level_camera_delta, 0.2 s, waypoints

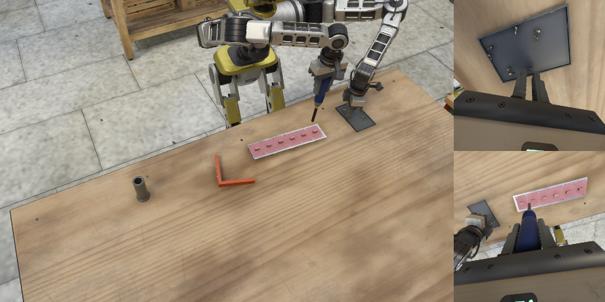R 326 852 903, 0 100 0, -94 0 -35, 32. L 503 1084 1012, 0 100 0, -8 0 -100, 11. Base. Camera 1876, 0 80 60, 100 0 0

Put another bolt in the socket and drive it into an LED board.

R500499500500500500468 L509502499500493500500
